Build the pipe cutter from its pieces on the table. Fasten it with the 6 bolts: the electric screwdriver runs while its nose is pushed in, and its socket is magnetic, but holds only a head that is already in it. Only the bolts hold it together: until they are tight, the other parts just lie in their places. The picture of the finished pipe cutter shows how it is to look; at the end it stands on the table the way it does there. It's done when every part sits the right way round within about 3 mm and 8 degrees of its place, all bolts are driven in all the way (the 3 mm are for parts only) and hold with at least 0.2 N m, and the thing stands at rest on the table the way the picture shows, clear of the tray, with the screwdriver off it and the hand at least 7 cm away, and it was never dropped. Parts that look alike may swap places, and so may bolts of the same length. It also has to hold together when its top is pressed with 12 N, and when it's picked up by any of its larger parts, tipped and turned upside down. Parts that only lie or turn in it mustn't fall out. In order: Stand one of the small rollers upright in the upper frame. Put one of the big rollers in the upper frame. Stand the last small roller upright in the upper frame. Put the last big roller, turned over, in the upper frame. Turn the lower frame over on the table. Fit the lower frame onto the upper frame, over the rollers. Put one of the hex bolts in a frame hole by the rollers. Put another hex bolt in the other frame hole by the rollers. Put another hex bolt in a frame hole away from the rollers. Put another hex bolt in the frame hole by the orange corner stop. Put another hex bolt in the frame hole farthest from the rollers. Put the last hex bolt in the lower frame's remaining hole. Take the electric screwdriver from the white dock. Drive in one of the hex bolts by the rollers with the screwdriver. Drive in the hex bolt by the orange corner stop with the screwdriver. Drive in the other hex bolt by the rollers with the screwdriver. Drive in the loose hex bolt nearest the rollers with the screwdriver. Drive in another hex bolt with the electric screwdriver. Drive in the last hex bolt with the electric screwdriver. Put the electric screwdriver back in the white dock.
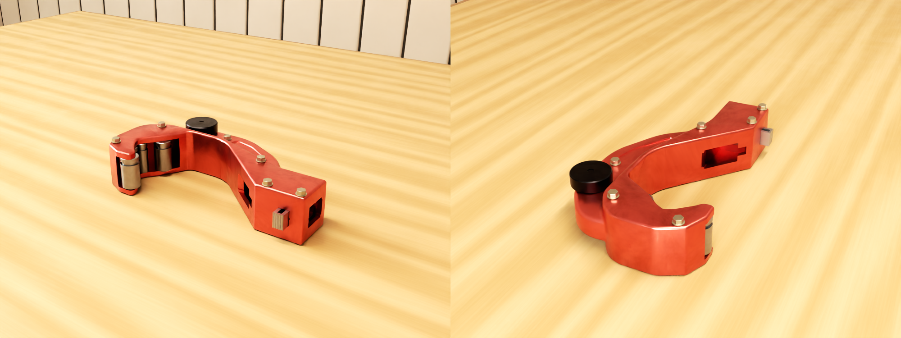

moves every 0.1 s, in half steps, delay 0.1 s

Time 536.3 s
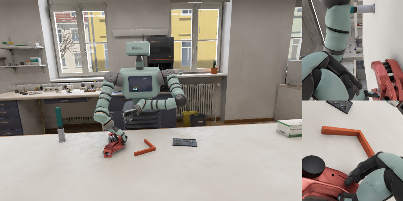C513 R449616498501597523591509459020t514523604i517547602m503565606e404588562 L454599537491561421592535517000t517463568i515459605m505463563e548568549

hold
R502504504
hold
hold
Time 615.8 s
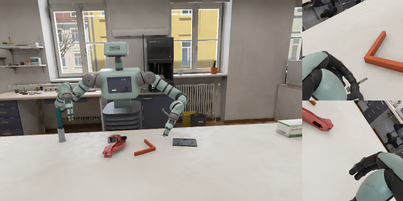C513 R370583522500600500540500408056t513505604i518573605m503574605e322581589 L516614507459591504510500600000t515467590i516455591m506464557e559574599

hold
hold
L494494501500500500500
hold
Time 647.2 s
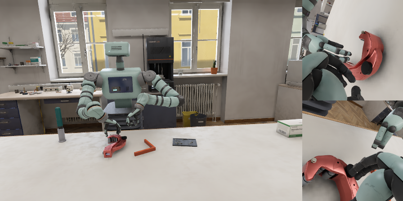C513 R436606505500600500584500554056t513505604i518573605m503574605e379580548 L469602522512594469589503546002t514471591i515450592m506464562e549573575

L547496493526478513500
L547496493524478517500
L549498492522478520500
L550504494520476520500
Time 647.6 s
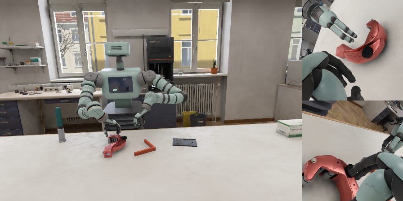C513 R436606505500600500584500554056t513505604i518573605m503574605e379580548 L480602520505599490579502561002t514471591i515450592m506464562e556566579

L548506495520476520500
L548502495523478522500e517492526
L547500493520478520500
L549500492520476520500
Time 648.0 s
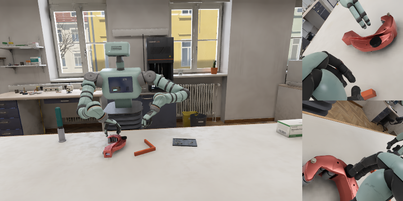C513 R436606505500600500584500554056t513505604i518573605m503574605e379580548 L490603519489599507567502575002t514471591i515450592m506464562e561563586

L556500494518474518500
L566500495512470515500
L572500498508466513500
L574500500505466511500
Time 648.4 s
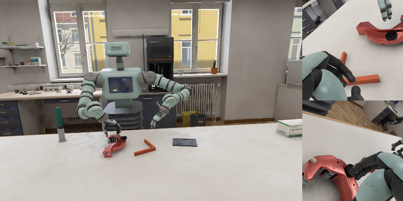C513 R436606505500600500584500554056t513505604i518573605m503574605e379580548 L503604518473595515550500587002t514471591i515450592m506464562e565559593

L574500498505466509500
L576502495505464509500
R498498502 L576502495503464508500
L574500496500464502500
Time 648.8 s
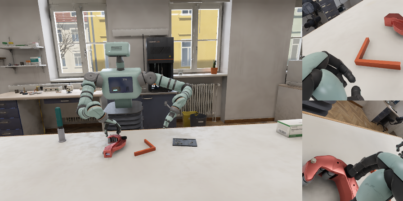C513 R436606505500600500584500554056t513505604i518573605m503574605e379580548 L519604517461591511525500597002t514471591i515450592m506464562e569555602

L574500498500462500500e507486527
L574500498500462498500
L576502495500462498500
L576502492500462498500
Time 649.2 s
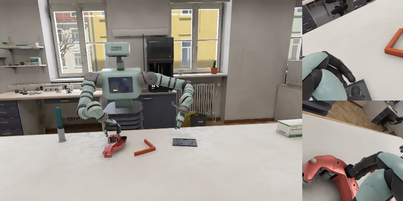C513 R436606505500600500584500554056t513505604i518573605m503574605e379580547 L536605515458591499497499600002t514471591i515450592m506464562e571551609

L576502492500462500500
L574502496500462500500
L572502500500462498500
L568506498500464498500
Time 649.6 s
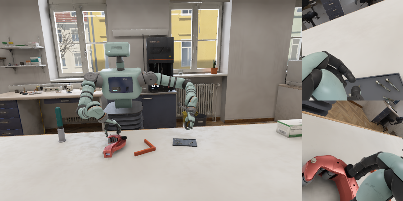C513 R436606505500600500584500554056t513505604i518573605m503574605e379580547 L553606513460591488469499595002t514471591i515450592m506464562e572548612

L554516498500470498500
L530534499
L510542501
L500534502
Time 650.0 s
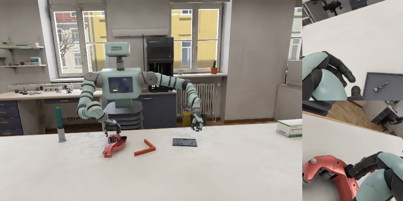C513 R436606505500600500584500554056t513505604i518573605m503574605e379580547 L565611512463591480450499587002t514471591i515450592m506464562e571550612

L496522504
hold
hold
L498496500
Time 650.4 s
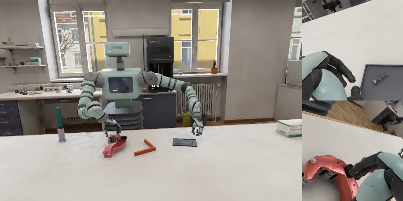C513 R436606505500600500584500554056t513505604i518573605m503574605e379580547 L565617512464591480450499587002t514471591i515450592m506464562e570554612

hold
hold
hold
hold
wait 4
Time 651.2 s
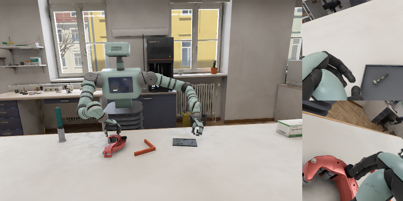C513 R436606505500600500584500554056t513505604i518573605m503574605e379580547 L565617512464591480450499587002t514471591i515450592m506464562e570555612

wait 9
L492500497500496500500
L478508482498492500500
L468518469498488500500
L464530468500486500500
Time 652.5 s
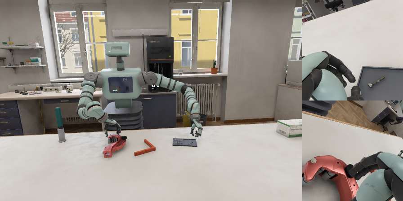C513 R436606505500600500584500554056t513505604i518573605m503574605e379580547 L563619509464591478447500585002t514471591i515450592m506464562e569558611

L469532473500488498500
L481526488
L492516499
L496508502
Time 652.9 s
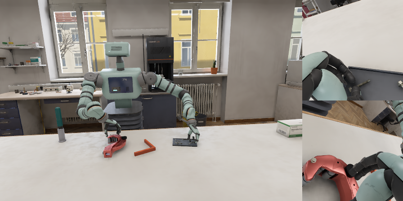C513 R436606505500600500584500554056t513505604i518573605m503574605e379580547 L558626504466591476441500581002t514471591i515450592m506464562e564568606

L496504502
L498500502
Lt501501501
hold
Lt501499500i500501500
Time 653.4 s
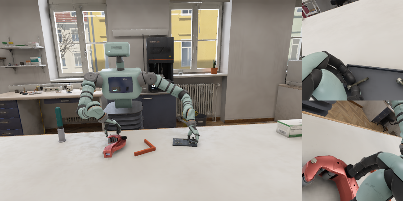C513 R436606505500600500584500554056t513505604i518573605m503574605e379580548 L557627504467591476441500581002t515471590i515450592m506464562e564569606

Lt500497499i500503499m500500499
Lt500494498i500505498m500500497
Li501505497
Lt500495498i501504498m500500497
Lm500500497
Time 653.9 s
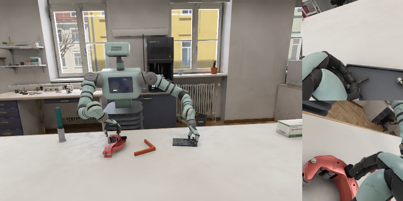C513 R436606505500600500584500554056t513505604i518573605m503574605e379580547 L557627504467591476441500581000t515467589i516454590m506464560e563569606

hold
Lt500497499i500503499m500500497
hold
Lm500500497
Lt500496499
Li501504499m500500498
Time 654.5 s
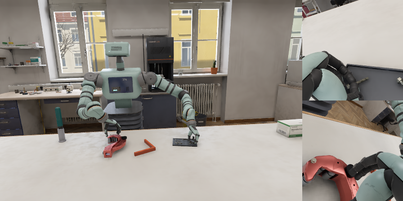C513 R436606505500600500584500554056t513505604i518573605m503574605e379580548 L557627504467591476441500581000t515466589i516454590m506464555e563569606

Lm500499498
hold
Lt501496498i501505498
Li500504498
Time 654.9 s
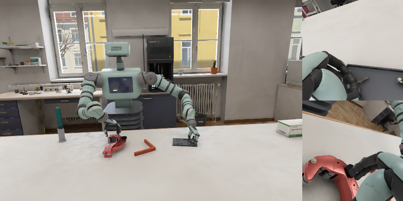C513 R436606505500600500584500554056t513505604i518573605m503574605e379580548 L557627504467591476441500581000t515466589i516454591m506463553e564569606

L498494500t500497499i500503499
L498488500
L496482502t500498499i500502499m500500501
L496478504
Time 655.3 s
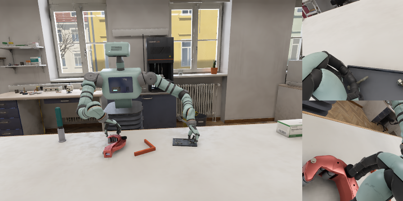C513 R436606505500600500584500554056t513505604i518573605m503574605e379580547 L557626504467591476441500581000t515466590i516454591m506463553e564569606

L498478502m500500502
L498482502t500499499i500501499
L498488500m500500502
hold
